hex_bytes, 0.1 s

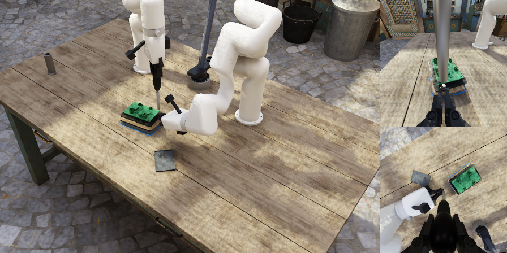R -127 780 1236, 0 100 -1, -43 1 90, 34. L -109 1001 1219, -66 38 65, 70 0 72, 3. Camera 1878, 0 65 76, 100 0 0

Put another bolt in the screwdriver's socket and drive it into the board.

800800800800800800E2280B8007FB800800800FEA
